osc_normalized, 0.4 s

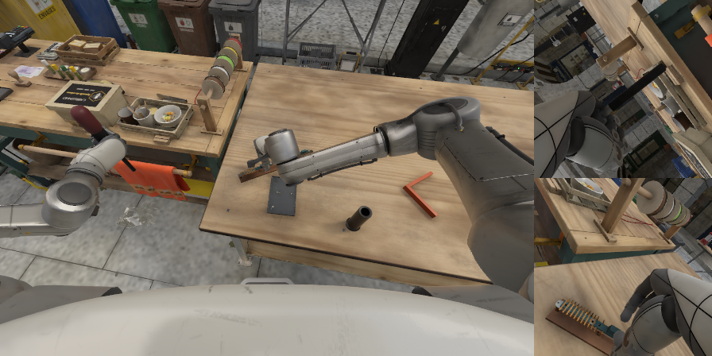R 577 16 56, 0 0 -100, 94 35 0, 5, tips 17 35 122, 18 67 124, 7 47 80, -11 44 71. L 519 454 252, 70 71 -9, -70 71 12, 0, tips 23 -69 112, 22 -45 68, 6 -44 69, -11 -41 63. Base. Head 0 58. Camera 123 3 684, 53 0 -85, 0 -100 0

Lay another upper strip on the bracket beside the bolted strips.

[0.000, 0.000, 0.000, 0.000, 0.000, 0.000, 0.89, 0.000, 0.000, 0.000, 0.000, 0.000, 0.000, 0.000, 0.000, 0.000, 0.000, 0.000, 0.000, 0.002, 0.000, -0.001, 0.000, 0.000, 0.000, 1.00, 0.000, 0.000, 0.000, 0.000, 0.000, 0.000, -0.005, 0.000, 0.006, 0.000, 0.000, 0.000, 0.000, 0.000, 0.000, 0.000, 0.000]
